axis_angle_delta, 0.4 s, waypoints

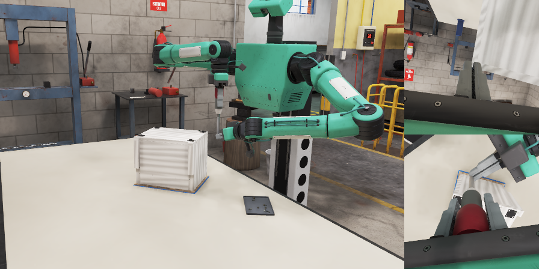R 439 78 332, -1 0 -100, 46 89 0, 36. L 439 90 197, -1 -94 -34, 100 0 0, 2. Base. Camera 1371 1210 559, -58 -78 -24, -80 60 2

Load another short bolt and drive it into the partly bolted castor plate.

right position: 0.0 -0.1 0.1; rotation: -0.01 -0.01 -1.00 30.4; gripper: 2.7
left position: 0.0 0.0 0.0; gripper: 0.0
base: 0.0 0.0 0.0
